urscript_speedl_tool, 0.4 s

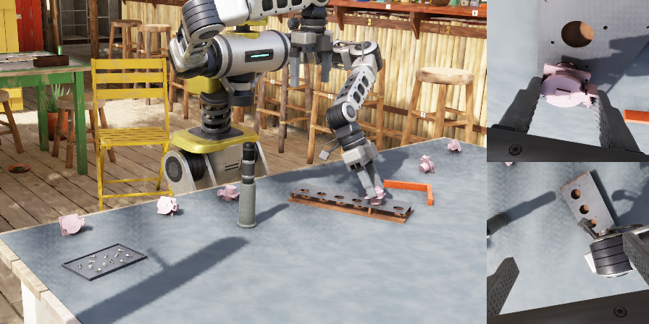R 174 256 1594, 0 100 0, 71 0 70, 110. L 351 525 1543, 45 86 -24, 46 1 89, 53. Base. Camera 589, 1 29 96, 100 -2 0

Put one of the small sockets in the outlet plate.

speedl(in_tool([0.000, 0.000, 0.000, 0.00, 0.00, 0.00]), a=5) # right
rq_move(0) # right
speedl(in_tool([0.005, 0.001, 0.004, 0.00, 0.01, 0.00]), a=5) # left
rq_move(155) # left
set_base([0.000, 0.000, 0.000])
